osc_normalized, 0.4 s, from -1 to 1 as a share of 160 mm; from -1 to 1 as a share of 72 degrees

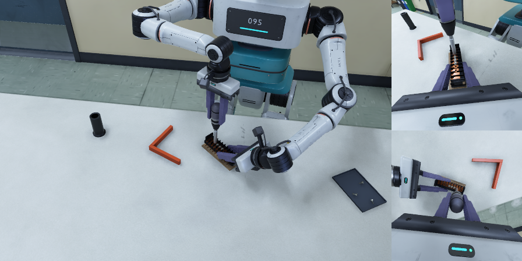R 455 -42 158, -1 0 -100, -36 -93 0, 35. L 480 6 29, -43 -70 -57, -85 52 0, 38. Base. Camera 1307 172 961, -67 -23 -70, -32 95 0

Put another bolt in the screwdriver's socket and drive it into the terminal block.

[-0.009, 0.000, -0.021, 0.000, 0.000, 0.000, 0.60, 0.000, 0.000, 0.000, 0.000, 0.000, 0.000, 0.56, 0.000, 0.000, 0.000]
